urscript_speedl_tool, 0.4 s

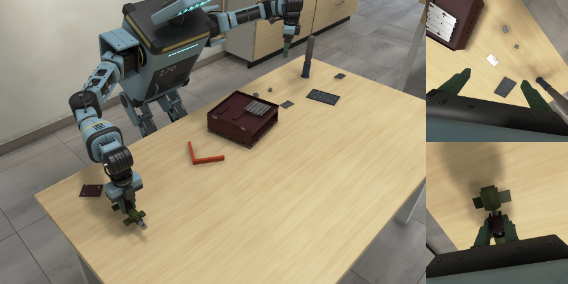R -288 940 835, 0 100 -1, 78 1 63, 25. L 339 723 1596, 0 100 0, 28 0 96, 110. Base. Camera 1768, 0 62 78, 100 0 0

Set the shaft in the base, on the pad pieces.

speedl(in_tool([0.058, 0.207, -0.090, 0.00, 0.00, -1.10]), a=5) # right
rq_move(254) # right
speedl(in_tool([0.000, 0.000, 0.000, 0.00, 0.00, 0.00]), a=5) # left
rq_move(0) # left
set_base([0.000, 0.000, 0.000])
